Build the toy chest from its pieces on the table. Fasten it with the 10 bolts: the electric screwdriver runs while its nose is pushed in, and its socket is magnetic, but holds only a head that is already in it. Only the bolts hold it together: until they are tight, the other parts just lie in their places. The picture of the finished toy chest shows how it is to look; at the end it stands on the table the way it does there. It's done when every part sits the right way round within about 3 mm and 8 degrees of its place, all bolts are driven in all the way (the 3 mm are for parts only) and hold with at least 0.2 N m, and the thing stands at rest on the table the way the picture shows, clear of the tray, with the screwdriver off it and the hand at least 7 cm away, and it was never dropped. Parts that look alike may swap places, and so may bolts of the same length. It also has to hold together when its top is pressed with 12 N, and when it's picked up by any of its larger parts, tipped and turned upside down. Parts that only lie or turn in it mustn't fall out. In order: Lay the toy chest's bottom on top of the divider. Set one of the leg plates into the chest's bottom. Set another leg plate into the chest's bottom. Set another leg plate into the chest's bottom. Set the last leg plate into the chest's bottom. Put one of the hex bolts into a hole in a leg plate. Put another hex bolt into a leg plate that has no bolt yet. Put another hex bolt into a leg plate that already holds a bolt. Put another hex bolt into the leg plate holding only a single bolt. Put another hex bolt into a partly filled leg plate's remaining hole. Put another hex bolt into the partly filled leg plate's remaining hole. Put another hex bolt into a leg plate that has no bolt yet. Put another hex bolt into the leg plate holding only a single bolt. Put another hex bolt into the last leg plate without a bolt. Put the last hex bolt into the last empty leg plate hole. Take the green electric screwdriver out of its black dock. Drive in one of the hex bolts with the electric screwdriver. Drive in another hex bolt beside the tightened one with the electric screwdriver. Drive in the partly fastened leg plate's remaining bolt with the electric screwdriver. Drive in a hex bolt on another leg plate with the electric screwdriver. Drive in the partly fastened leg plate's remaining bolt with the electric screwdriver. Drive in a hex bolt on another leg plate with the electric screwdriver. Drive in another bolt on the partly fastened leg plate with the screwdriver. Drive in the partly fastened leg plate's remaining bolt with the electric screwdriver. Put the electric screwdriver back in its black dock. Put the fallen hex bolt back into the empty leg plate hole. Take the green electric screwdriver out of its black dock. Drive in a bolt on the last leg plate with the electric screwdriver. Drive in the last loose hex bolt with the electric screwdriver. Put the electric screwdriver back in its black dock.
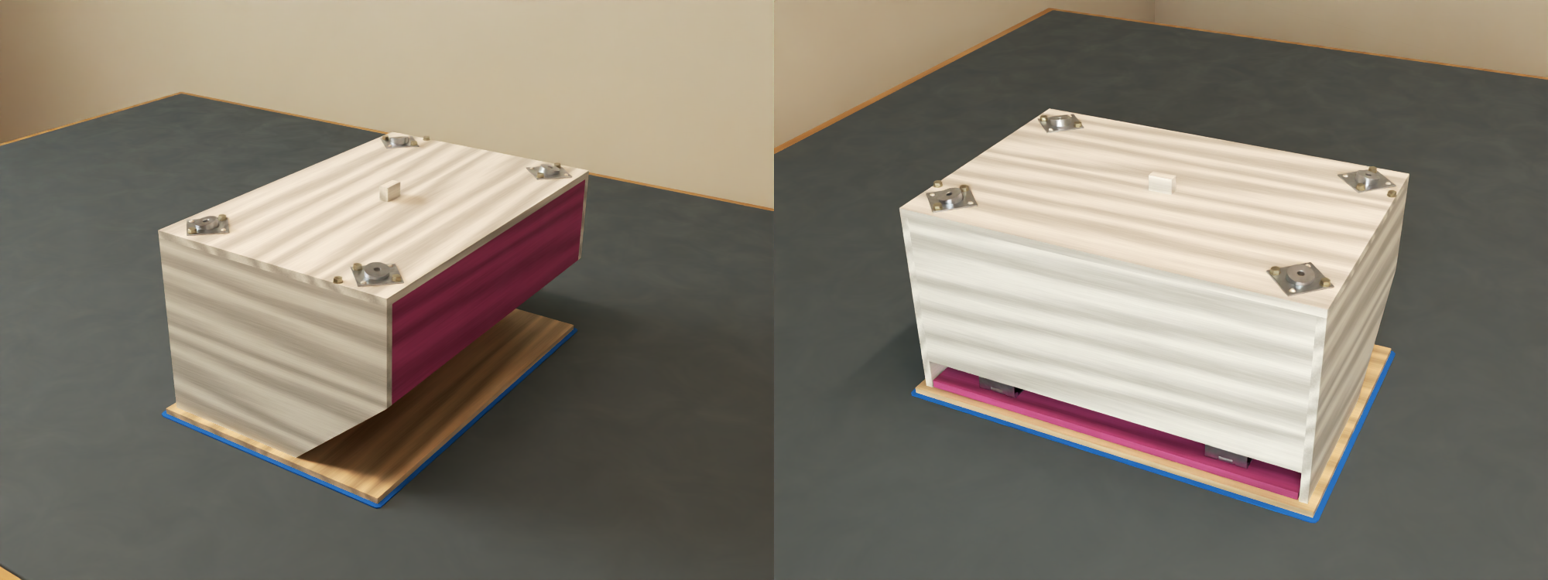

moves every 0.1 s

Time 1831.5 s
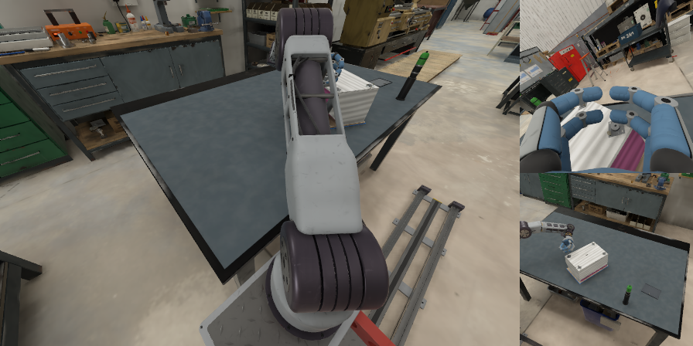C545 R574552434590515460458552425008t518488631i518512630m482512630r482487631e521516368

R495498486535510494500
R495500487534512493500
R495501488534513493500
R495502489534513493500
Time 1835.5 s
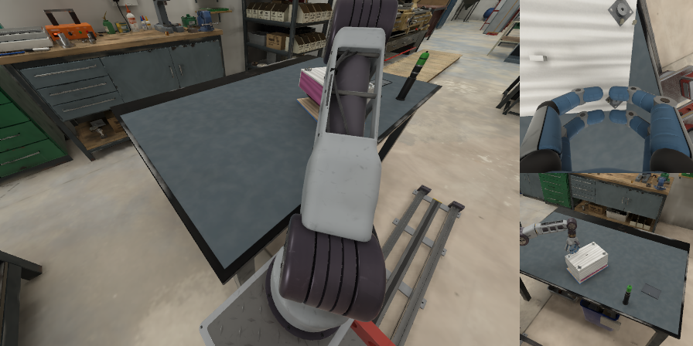C545 R579555446515598488529484405006t518489631i518511630m482511630r482489631e546512364

R502500503502507501500
R501501502501503500500
hold
hold
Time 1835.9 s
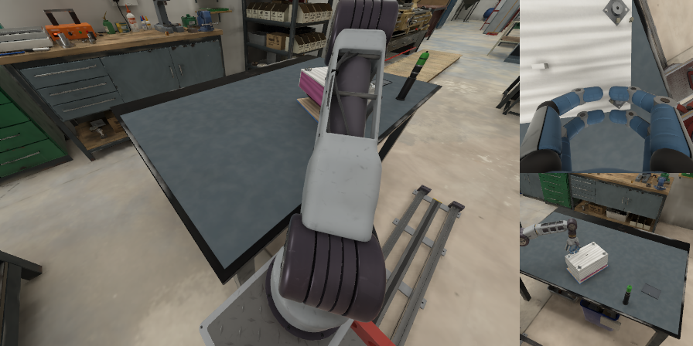C545 R579555447514598489522486403006t518489631i518511630m482511630r482489631e547513364

hold
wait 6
B500498500
B500492500
B500485500
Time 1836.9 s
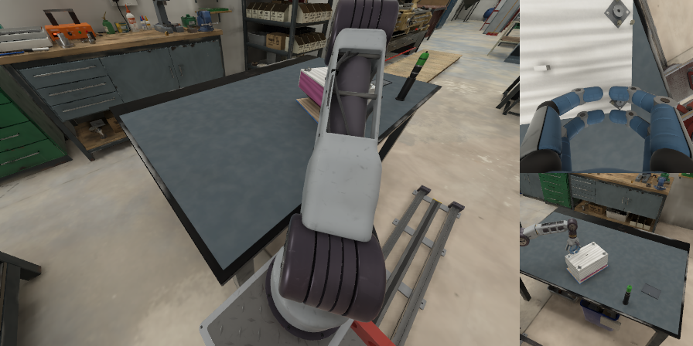C545 R580555447514598490522487404006t518489631i518511630m482511630r482489631e547513364

B500477500
B500470500
B501463500
B501457500
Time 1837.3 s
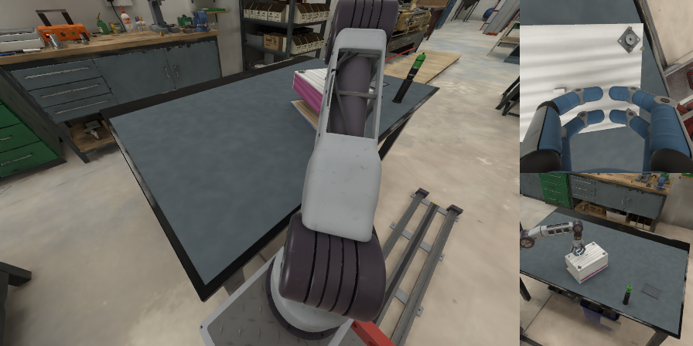C546 R581559444514598489521487403006t518489631i518511630m482511630r482489631e546517361

R500500500 B501452500
B501446500
B501441500
B501436500
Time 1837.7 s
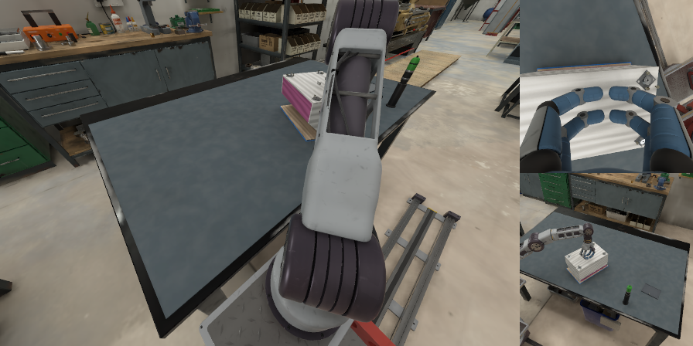C546 R584557445514598489522487403006t518489631i518511630m482511630r482489631e549515361

B501433500
B501429500
B501426500
B502423500
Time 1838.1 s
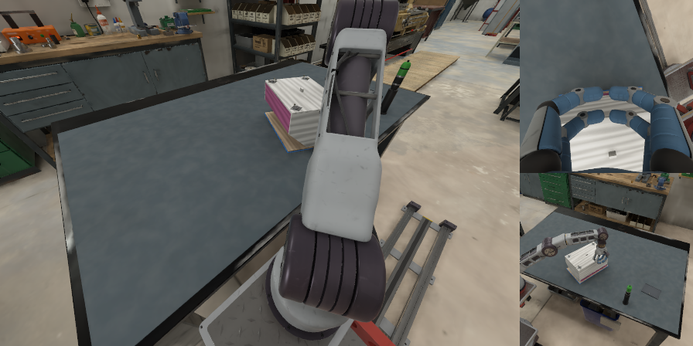C546 R583557442514598489522487403006t518489631i518511630m482511630r482489631e547515357

B502422500
B501421500
B501421500
B502421500
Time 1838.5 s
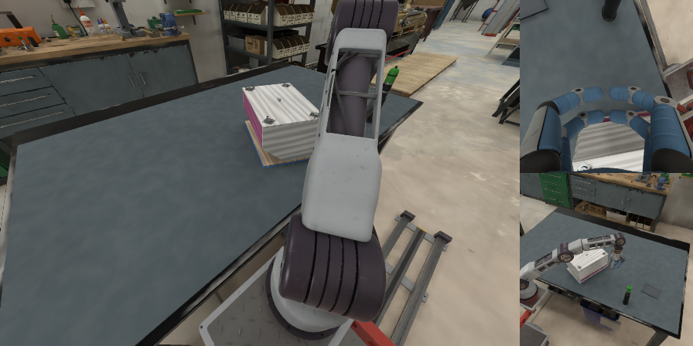C546 R583560445514598490523487404006t518489631i518511630m482511630r482489631e548517360

B502423501
B501424501
B501427500
B501429500
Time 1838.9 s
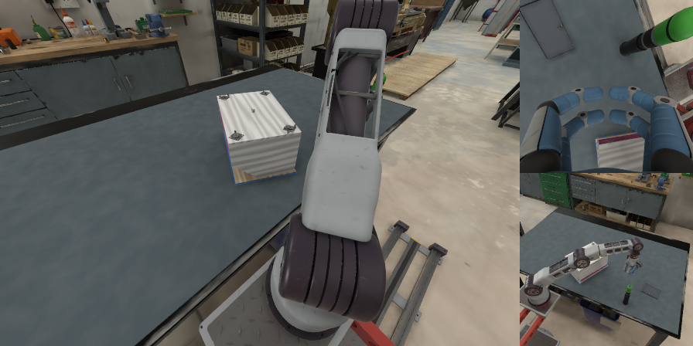C546 R584558445514598489522486403006t518489631i518511630m482511630r482489631e548515360

B501433500
B501437500
B501442500
B501448500
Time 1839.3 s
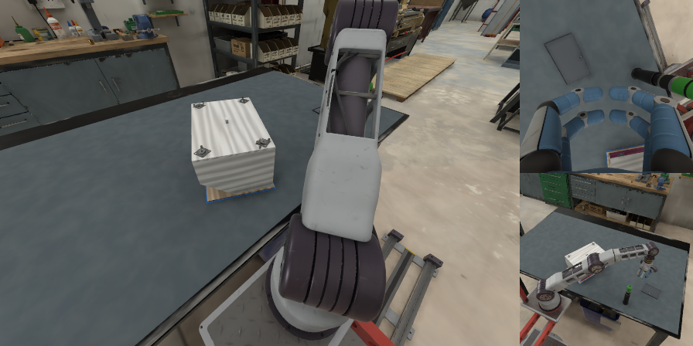C546 R583558445514598489523486404006t518489631i518511630m482511630r482489631e549516361

B501453500
B501459500
B501465500
B500472500
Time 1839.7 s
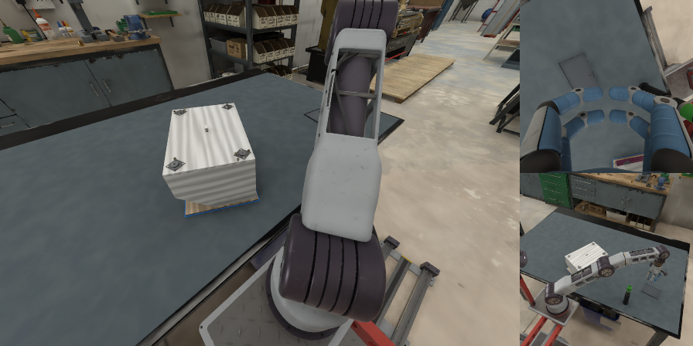C545 R578560448514598489522486403006t518489631i518511630m482511630r482489631e545518365

B500479500
B500486500
hold
hold
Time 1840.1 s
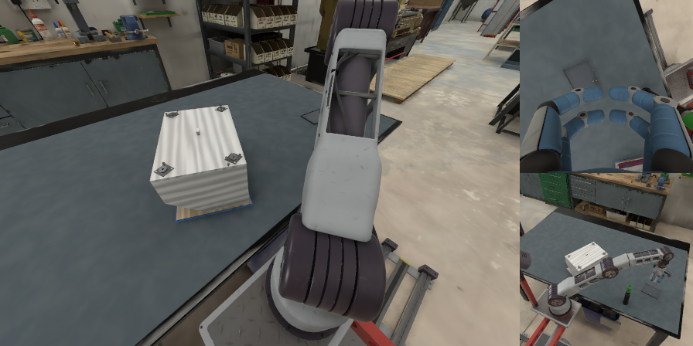C546 R580557441514598489522486403006t518489631i518511630m482511630r482489631e548515358

hold
hold
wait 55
R500501500
R500503501
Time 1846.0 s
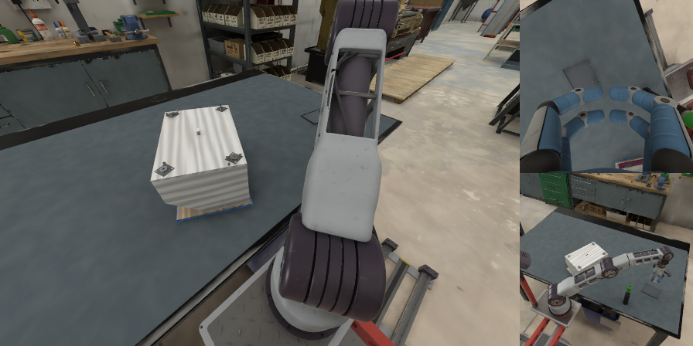C546 R580557441514598489522486403006t518489631i518511630m482511630r482489631e548515358

R500508502
R500517504
R500528505
R501539508
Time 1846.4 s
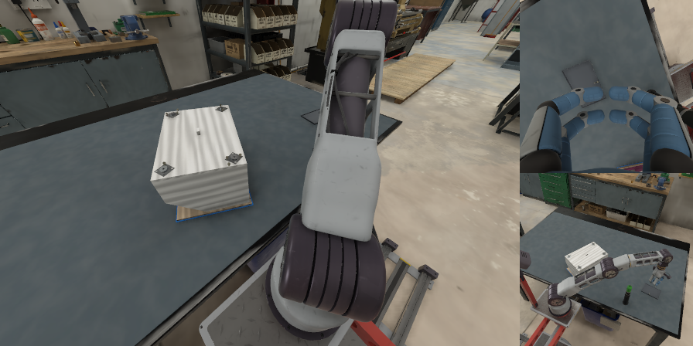C546 R580565442514598489522486403006t518489631i518511630m482511630r482489631e548515358

R503546509
R504550510
R504550509
R503550508
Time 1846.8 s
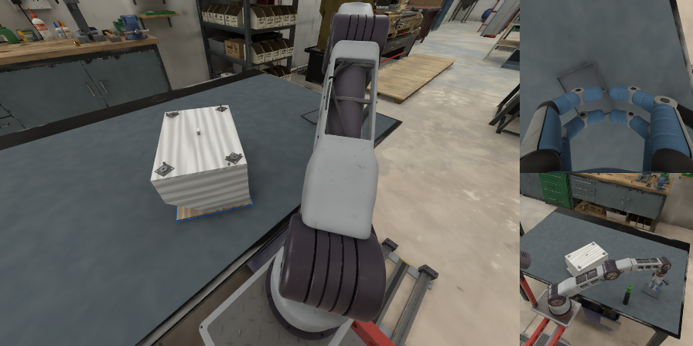C546 R582585446514598489522486404006t518489631i518511630m482511630r482489631e549520361

R502547507
R502543505
R502535503
R501526502
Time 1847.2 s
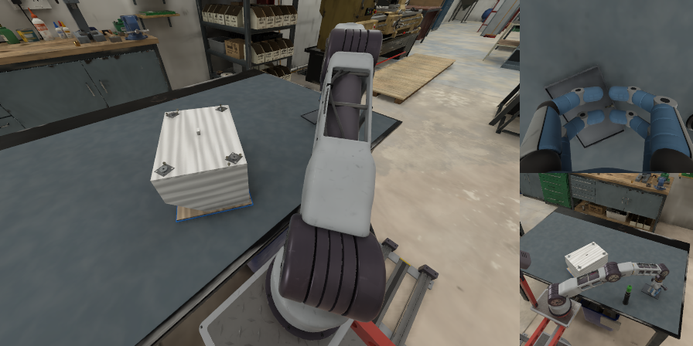C546 R582602448514598489522486403006t518489631i518511630m482511630r482489631e550526364

R500516501
R499508501
R499503500
hold
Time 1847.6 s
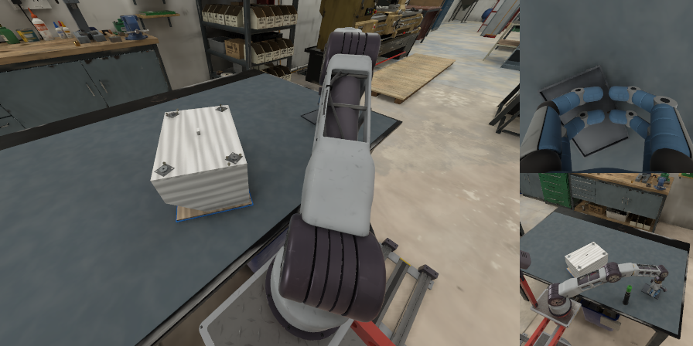C546 R582605448514598489522486403006t518489631i518511630m482511630r482489631e550528365

R500501500
hold
hold
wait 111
R500499500t500499500i500501500m500501500r500499500
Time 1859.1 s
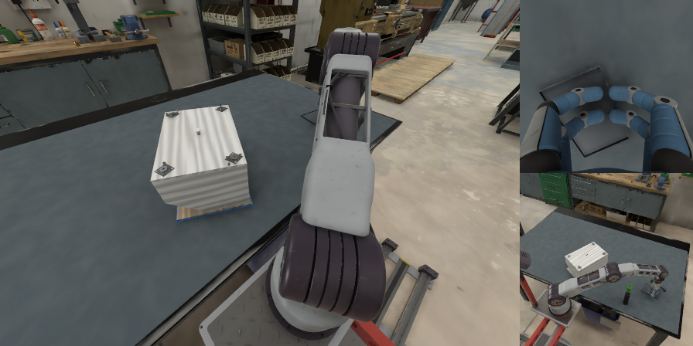C546 R582605448514598489522486403006t518489631i518511630m482511630r482489631e550528365

R500498500
R500495500t500497500i500503500m500503500r500496500
R500493500t500497500i500503500m500503500
R500490499
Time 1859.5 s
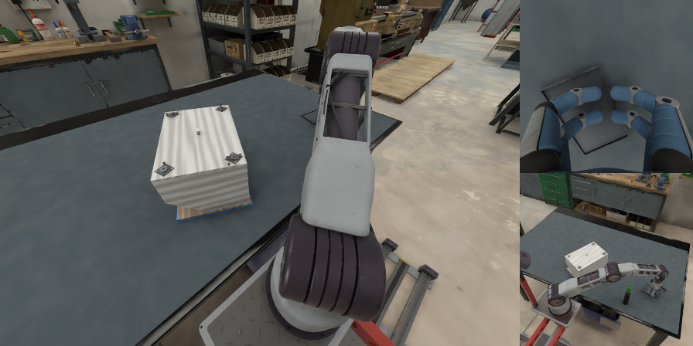C546 R582603448514598489522487403011t518486631i518513630m482513630r482486631e550527365

R500489499t500495500i500505500m500505500r500495500
R500488500t500498500i500503500m500503500r500498500
R500489501t500496500i500505500m500505500r500495500
R500491501t500499500i500502500m500502500r500498500
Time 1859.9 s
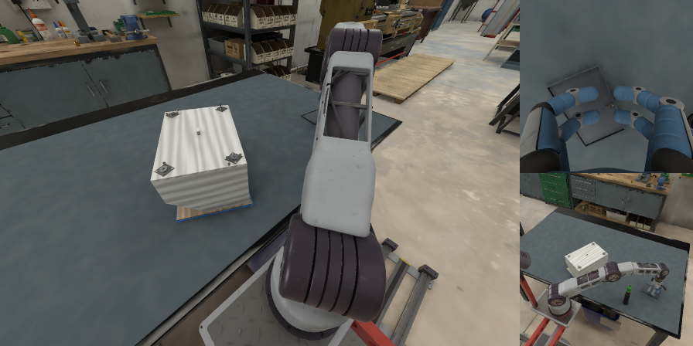C546 R582599448514598489522487403019t518482631i518518630m482518630r482483631e550526364

R500494500t500496500i500504500m500504500r500495500
R500497500t500496500i500504500m500504500r500496500
Rt500496500
Rr500498500
